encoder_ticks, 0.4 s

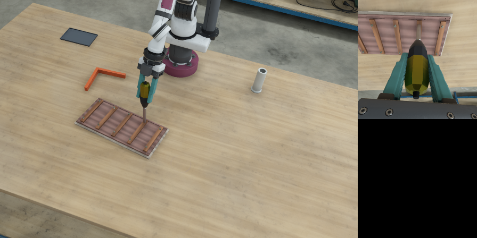R joints -1 15 120 -17 31 13, 398 -13 921, 30 -7 -95, 22 98 0, 33. Camera 1196 291 1781, -65 -14 -75, -31 95 9
2038,2221,3419,1850,2405,2201,33

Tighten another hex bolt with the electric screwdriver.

2039,2226,3421,1852,2397,2204,23
